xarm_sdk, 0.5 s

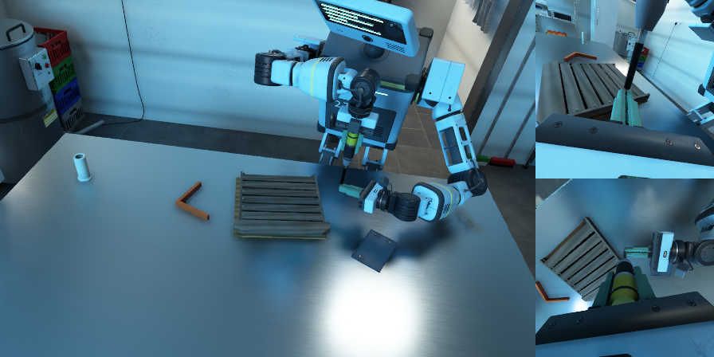R 451 27 272, 0 0 -100, 0 100 0, 32. L 452 37 114, -20 -97 -15, -98 20 0, 2. Base. Camera 1493 109 937, -74 -24 -63, -36 93 7
right.set_servo_cartesian([451.0, 26.9, 272.4, 179.9, -0.3, -179.7])
right.set_gripper_position(248)
left.set_servo_cartesian([452.2, 37.4, 113.8, -179.6, -81.1, -102.1])
left.set_gripper_position(14)
base.move(0.0, 0.0, 0.0)

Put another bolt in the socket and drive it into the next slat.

right.set_servo_cartesian([452.1, 29.1, 264.8, 180.2, -0.2, -179.8])
right.set_gripper_position(113)
left.set_servo_cartesian([451.8, 37.7, 114.6, -179.6, -81.4, -102.2])
left.set_gripper_position(21)
base.move(0.1, -0.2, 0.0)
